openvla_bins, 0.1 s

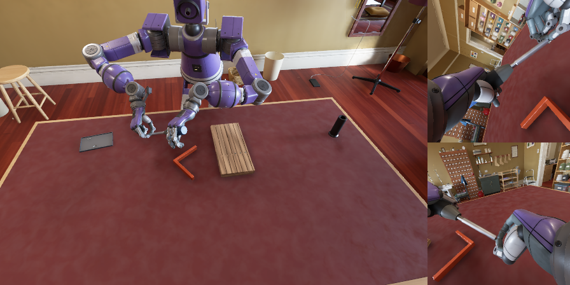R -276 -28 978, 59 74 33, -44 63 -64, 0, tips 18 41 106, 19 52 106, 7 45 62, -10 43 55. L -136 7 874, 8 97 22, 76 -20 61, 0, tips 19 -68 114, 21 -74 125, 5 -42 121, -13 -61 121. Base. Camera 789, 2 -68 -73

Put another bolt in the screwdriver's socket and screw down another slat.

128 129 129 136 128 124 0 128 129 127 128 129 129 128 128 128 128 128 128 128 128 128 128 128 128 0 128 128 128 128 128 128 128 127 129 128 128 128 128 128 128
